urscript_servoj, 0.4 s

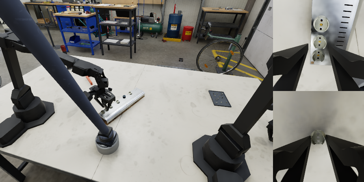R joints -59 1 130 1 49 -87, 212 -720 24, 1 0 -100, -46 89 0, 23. L joints 75 15 103 1 62 -130, 158 81 62, -2 -1 -100, -42 -91 2, 31. Camera -310 -211 571, 77 20 -60, 26 -97 1
servoj([-1.0324, 0.0258, 2.2677, 0.0126, 0.8466, -1.5197]) # right
rq_move(168) # right
servoj([1.3136, 0.2542, 1.7932, 0.0204, 1.0871, -2.2685]) # left
rq_move(135) # left

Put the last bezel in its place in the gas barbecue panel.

servoj([-0.9166, -0.0919, 2.3449, 0.0093, 0.8808, -1.3345]) # right
rq_move(174) # right
servoj([1.2502, 0.1628, 1.8465, 0.0203, 1.1217, -2.1342]) # left
